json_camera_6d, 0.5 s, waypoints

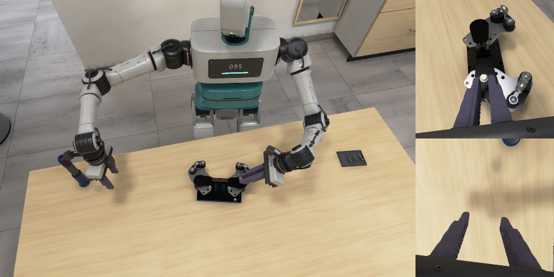R -368 155 1052, 1 55 84, 7 -84 54, 55. L 143 157 1067, -65 39 66, 6 -83 55, 13. Base. Camera 1114, -1 -54 -84
{"right": {"position": [-0.368, 0.155, 1.052], "rotation": [-0.998, -0.051, 0.043, 0.066, -0.837, 0.544], "gripper": 0.055}, "left": {"position": [0.143, 0.157, 1.067], "rotation": [-0.759, -0.398, -0.515, 0.063, -0.833, 0.550], "gripper": 0.013}, "base": [0.000, 0.000, 0.000]}

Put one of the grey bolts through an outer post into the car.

{"right": {"position": [-0.368, 0.155, 1.052], "rotation": [-0.998, -0.051, 0.043, 0.066, -0.834, 0.547], "gripper": 0.055}, "left": {"position": [0.145, 0.160, 1.072], "rotation": [-0.759, -0.398, -0.515, 0.063, -0.833, 0.550], "gripper": 0.000}, "base": [0.000, 0.000, 0.000]}
